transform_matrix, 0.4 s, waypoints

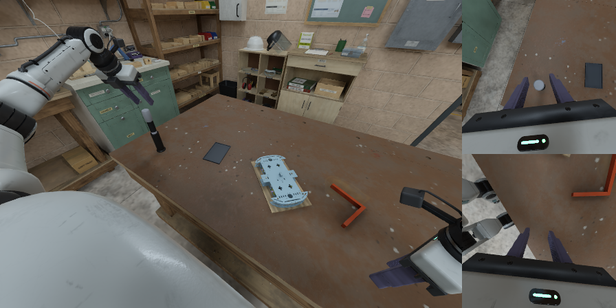R 384 -206 142, 0 0 -100, 82 -57 0, 50. L 476 717 275, 44 19 -88, 40 -92 0, 56. Base. Head 33 43. Camera 140 45 564, 61 40 -68, 54 -84 0
right matrix: 0.570 0.821 0.001 0.384 0.821 -0.570 0.003 -0.206 0.003 0.000 -1.000 0.142; gripper: 0.050
left matrix: 0.805 0.401 0.436 0.476 0.354 -0.916 0.189 0.717 0.475 0.002 -0.880 0.275; gripper: 0.056
base: 0.000 0.000 0.000
head: 0.576 0.750

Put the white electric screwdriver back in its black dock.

right matrix: 0.570 0.821 0.001 0.384 0.821 -0.570 0.003 -0.206 0.003 -0.001 -1.000 0.142
left matrix: 0.806 0.403 0.434 0.473 0.355 -0.915 0.190 0.653 0.474 0.001 -0.881 0.303; gripper: 0.070
